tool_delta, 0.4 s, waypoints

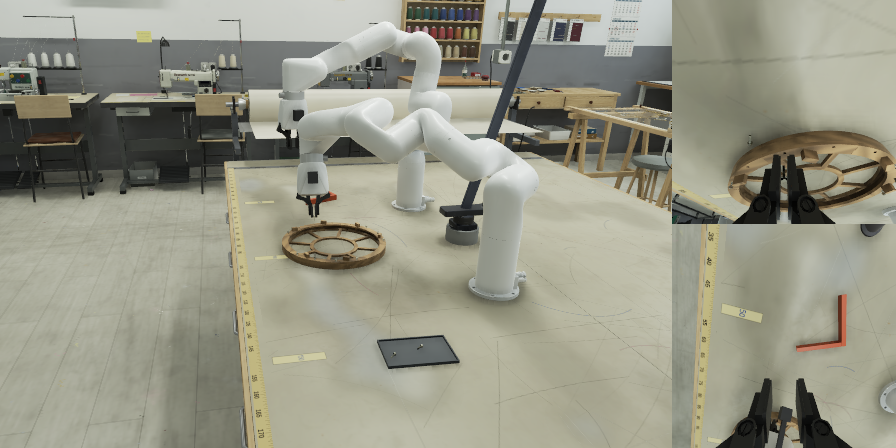R -141 414 1905, 0 100 0, 89 0 45, 24. L -60 580 1655, 6 93 -37, 100 -4 8, 6. Camera 645, 1 35 93, 100 -2 0

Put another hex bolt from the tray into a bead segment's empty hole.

R500500500 L504501504500500500494
